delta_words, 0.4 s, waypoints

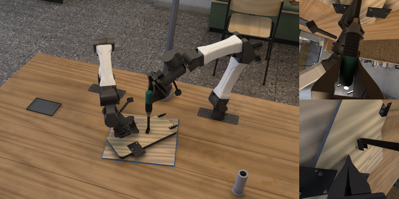R -43 1109 1100, 60 79 -13, 76 -61 -20, 0. L 12 937 1113, -79 53 -31, 37 0 -93, 30. Camera 1150, 1 64 77, 100 -1 0

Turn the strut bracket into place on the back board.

R right 0 L right 1 away 4 tipnear 1 ccw 1 close 10
